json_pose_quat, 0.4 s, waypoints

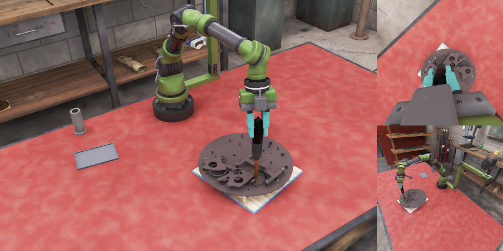R 548 -4 237, 21 -9 -97, -45 -89 -1, 28. Camera 1238 -579 917, -72 37 -59, 50 87 -6
{"arm": {"position": [0.548, -0.004, 0.237], "rotation": [0.021, 0.966, -0.231, 0.115], "gripper": 0.028}}

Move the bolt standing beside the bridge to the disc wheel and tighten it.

{"arm": {"position": [0.550, -0.003, 0.236], "gripper": 0.000}}
